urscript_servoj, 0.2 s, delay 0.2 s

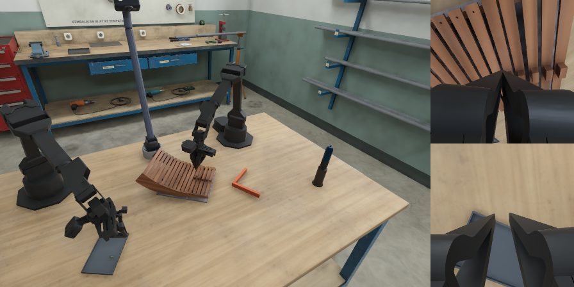R joints 23 20 97 19 52 107, 473 -241 63, 9 32 -94, 99 -9 7, 15. L joints 58 8 111 0 45 0, 281 112 73, 15 -23 -96, 85 53 0, 0. Camera 1048 -253 751, -72 43 -54, 49 87 4
servoj([0.3941, 0.3473, 1.6903, 0.3333, 0.9128, 1.8627]) # right
rq_move(196) # right
servoj([1.0182, 0.1468, 1.9354, -0.0040, 0.7815, 0.0087]) # left
rq_move(255) # left

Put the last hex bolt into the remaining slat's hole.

servoj([0.3505, 0.3422, 1.6949, 0.1875, 0.9205, 2.3857]) # right
